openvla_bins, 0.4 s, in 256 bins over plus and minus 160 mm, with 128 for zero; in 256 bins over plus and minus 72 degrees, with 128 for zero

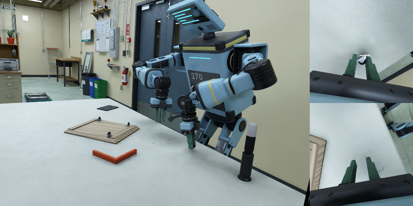R 29 94 1245, -5 98 21, 97 0 23, 26. L 171 193 1036, 14 97 21, 47 -25 84, 23. Base. Camera 419, 6 -98 -20

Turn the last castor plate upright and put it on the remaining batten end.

128 128 128 128 128 128 61 124 124 128 115 137 81 0 128 128 128
